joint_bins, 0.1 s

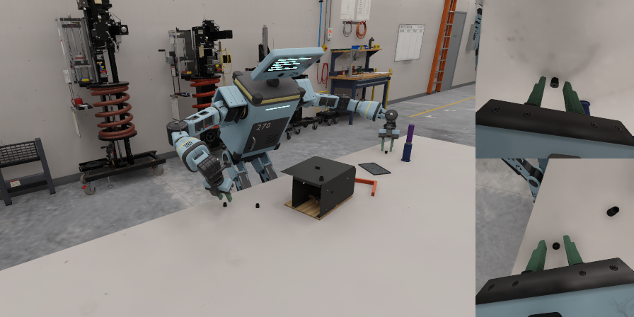R joints 80 77 -62 82 -70 93 -118, 407 -490 40, -25 44 -86, 87 49 0, 34. L joints 60 79 -39 62 -68 75 92, 445 636 23, 22 -38 -90, 87 50 0, 35. Torso joints 365. Base. Camera 1370 -1034 624, -79 50 -35, 55 83 -4

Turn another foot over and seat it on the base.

128 128 128 128 128 128 128 79 128 127 128 127 128 127 127 81 128 128 128 128
